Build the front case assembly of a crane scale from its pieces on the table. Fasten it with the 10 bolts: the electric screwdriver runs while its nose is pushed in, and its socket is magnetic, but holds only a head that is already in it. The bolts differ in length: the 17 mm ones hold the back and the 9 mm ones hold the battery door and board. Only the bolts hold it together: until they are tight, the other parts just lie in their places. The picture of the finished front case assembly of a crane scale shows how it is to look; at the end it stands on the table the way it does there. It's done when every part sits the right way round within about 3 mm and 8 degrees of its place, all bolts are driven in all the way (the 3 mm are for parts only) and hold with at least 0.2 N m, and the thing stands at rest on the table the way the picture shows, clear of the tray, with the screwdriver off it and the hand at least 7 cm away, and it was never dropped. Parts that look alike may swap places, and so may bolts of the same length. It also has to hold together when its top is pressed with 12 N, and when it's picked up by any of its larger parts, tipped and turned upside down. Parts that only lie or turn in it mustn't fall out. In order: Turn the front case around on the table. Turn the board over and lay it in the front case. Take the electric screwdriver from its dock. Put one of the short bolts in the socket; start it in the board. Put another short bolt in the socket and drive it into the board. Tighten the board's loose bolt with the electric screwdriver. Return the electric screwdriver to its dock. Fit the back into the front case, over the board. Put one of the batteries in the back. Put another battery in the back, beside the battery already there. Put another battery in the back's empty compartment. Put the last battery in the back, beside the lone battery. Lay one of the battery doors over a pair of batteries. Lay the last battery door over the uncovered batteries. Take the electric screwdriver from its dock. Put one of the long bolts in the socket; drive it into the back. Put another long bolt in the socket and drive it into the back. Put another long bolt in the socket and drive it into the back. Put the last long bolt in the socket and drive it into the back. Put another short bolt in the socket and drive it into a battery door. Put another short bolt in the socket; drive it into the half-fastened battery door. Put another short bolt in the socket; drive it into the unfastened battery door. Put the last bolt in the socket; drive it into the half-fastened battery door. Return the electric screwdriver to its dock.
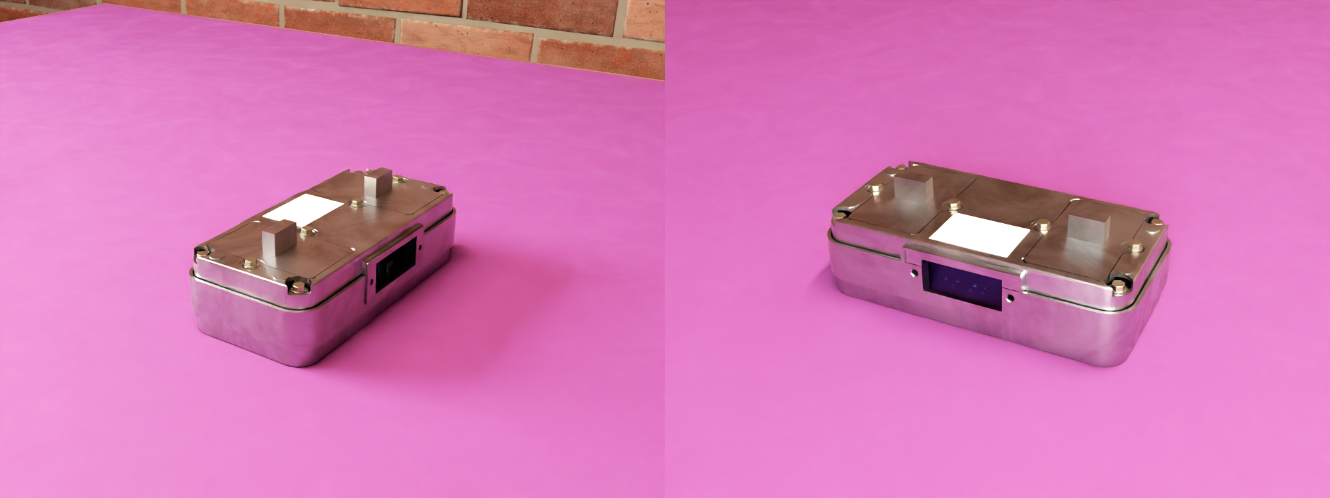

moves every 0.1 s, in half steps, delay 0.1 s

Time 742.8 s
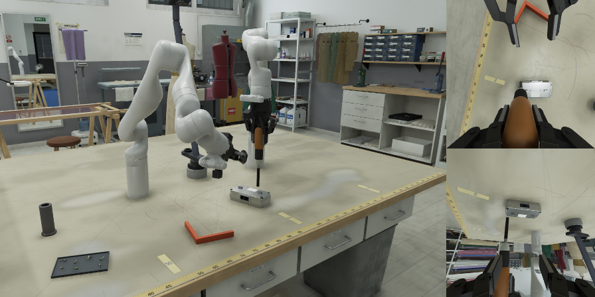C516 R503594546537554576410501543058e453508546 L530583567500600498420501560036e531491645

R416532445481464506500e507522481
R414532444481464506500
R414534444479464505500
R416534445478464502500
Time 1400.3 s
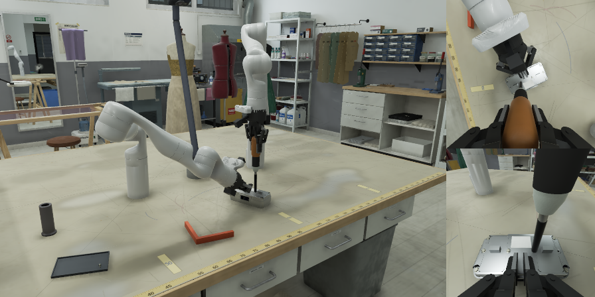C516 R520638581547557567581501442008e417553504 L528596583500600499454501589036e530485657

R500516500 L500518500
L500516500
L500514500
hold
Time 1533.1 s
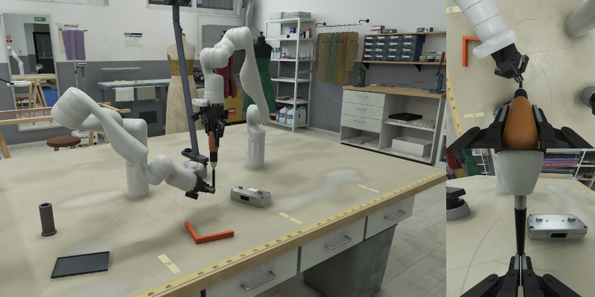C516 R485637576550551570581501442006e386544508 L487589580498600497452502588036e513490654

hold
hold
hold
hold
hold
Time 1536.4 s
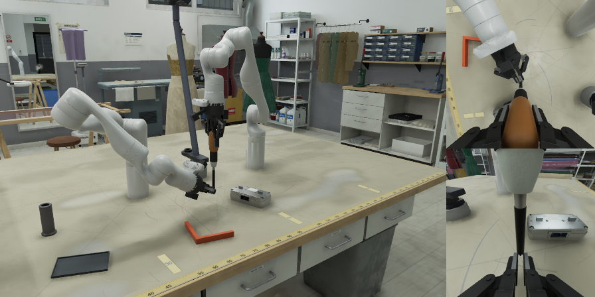C516 R485637576550551570581501442008e386544508 L487589580498600497452502588036e513490654

hold
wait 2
L509496509
L520494517501500498500
L545492514501500498500
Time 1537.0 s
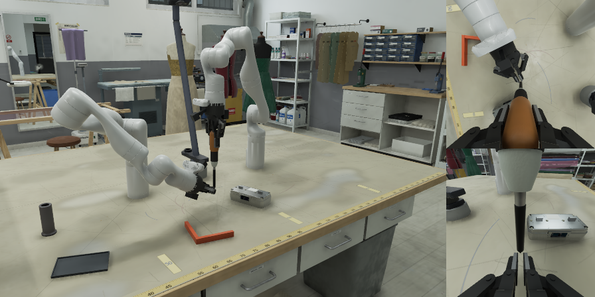C516 R485637576550551570581501442008e386544508 L489589582499600497452502588036e514489656

L565494504
L586496495502500501500
L593496490502502501500
R510498498 L600496484
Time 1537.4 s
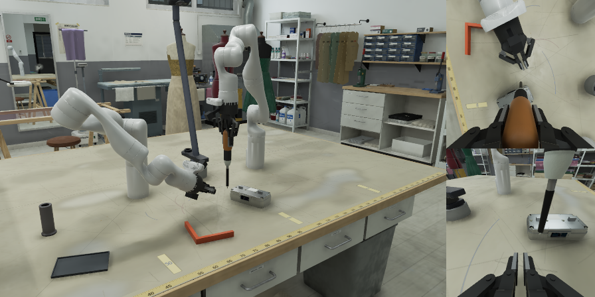C516 R485637576550551570581501442008e386544508 L506588581499600498453501588036e521486657

R523496499499500502500 L602496485
R540490496497500501500 L601500487
R556486493496500503500 L598498485
R570486491496500503500e572474504 L588502487501502498500
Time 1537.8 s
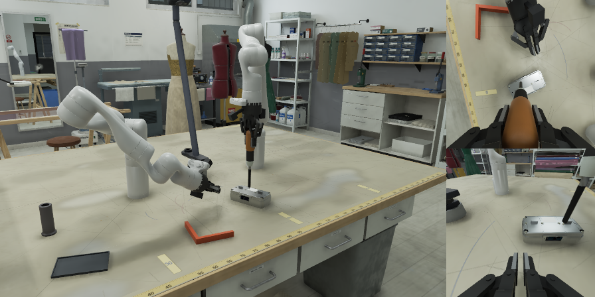C516 R493635575549553569581501441008e394541508 L528588578499600498453501588036e529486655

R581486495496500503500 L571504489
R585488501495500502500 L544512493
R585492515495500502500 L518520496
R573502524496502503500 L502518501
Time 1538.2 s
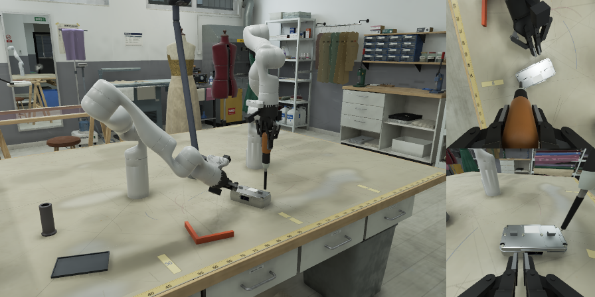C516 R510633576548556568581501442008e413537509 L538591577499600498454501589036e532487652

R558508528496502503500 L498506499498500499500
R537514524
R519518516
R506514505
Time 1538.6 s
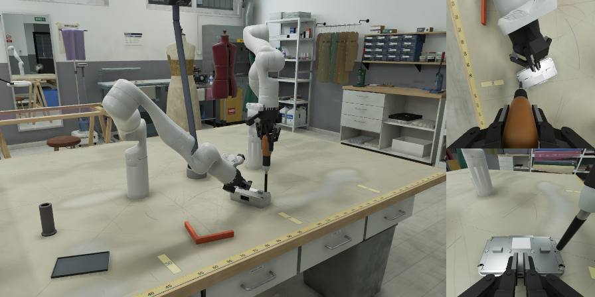C516 R519635581547558566581501442008e422538510 L538592577499600498454502589036e532487653

R501506503
hold
hold
hold
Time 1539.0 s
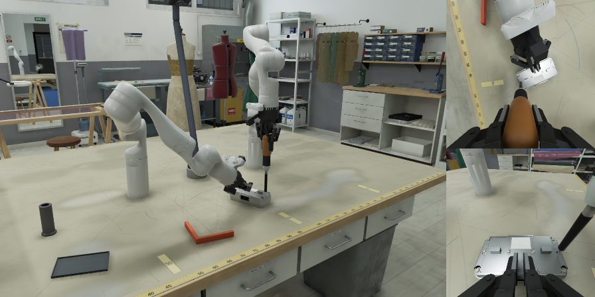C516 R520636581547558566581501441008e423540509 L538592577499600497454502589036e532487653

hold
hold
hold
hold
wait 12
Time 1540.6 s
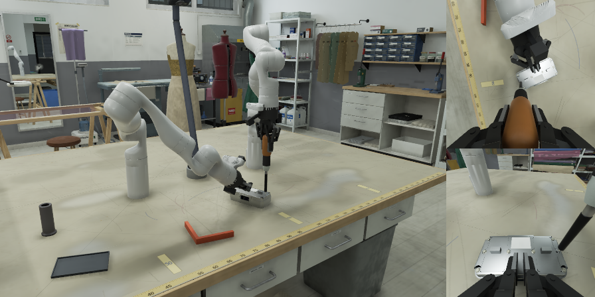C516 R520636581547558566581501441008e423540509 L538592577499600497454502589036e532487653

hold
hold
hold
hold
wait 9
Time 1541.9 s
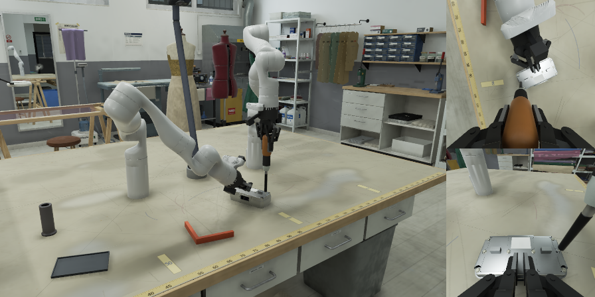C516 R520636581547558566581501441008e423540509 L538592577499600497454502589036e532487653

hold
hold
hold
hold
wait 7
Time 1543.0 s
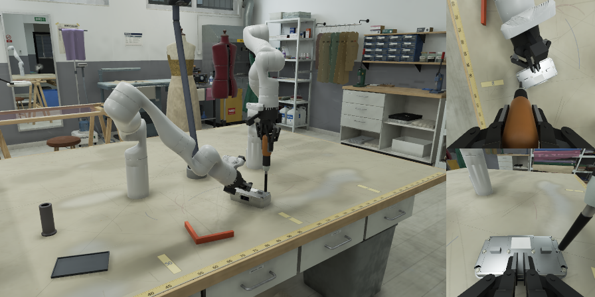C516 R520636581547558566581501441008e423540509 L538592577499600497454502589036e532487653

hold
hold
hold
hold
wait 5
